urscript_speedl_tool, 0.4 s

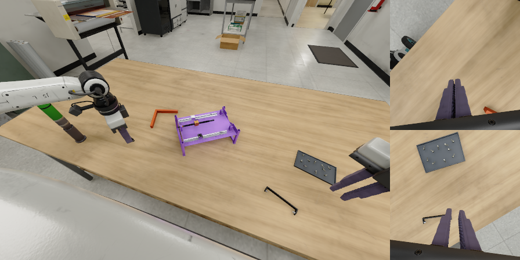R 410 398 114, 0 100 0, 49 0 -87, 17. L -285 466 344, 0 100 0, -57 0 82, 3. Base. Head 18 50. Camera 547, 0 76 65, 100 0 0

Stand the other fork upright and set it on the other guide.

speedl(in_tool([0.000, 0.000, 0.000, 0.00, 0.00, 0.00]), a=5) # right
rq_move(222) # right
speedl(in_tool([-0.196, -0.029, -0.055, 0.00, -0.01, 0.24]), a=5) # left
rq_move(255) # left
set_base([0.000, 0.000, 0.000])
set_head([0.00, 0.00])
